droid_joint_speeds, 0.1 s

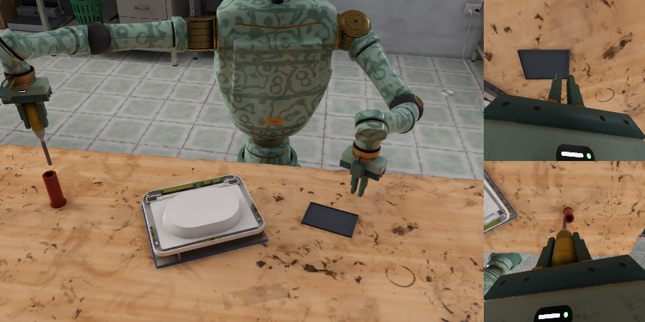R joints 116 78 -89 57 134 -135 23, 415 -671 296, -1 1 -100, 9 -100 -1, 33. L joints 63 29 -49 92 112 -140 60, 532 189 123, 0 0 -100, 64 77 0, 11. Torso joints 283. Base. Camera 1461 -178 937, -80 4 -60, 5 100 0

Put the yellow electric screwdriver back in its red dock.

[-0.13, 0.07, 0.01, -0.06, -0.13, 0.21, -0.26, 1.00, 0.00, 0.01, 0.00, 0.01, 0.00, 0.00, 0.01, 0.90, 0.000, 0.000, 0.000, 0.00]
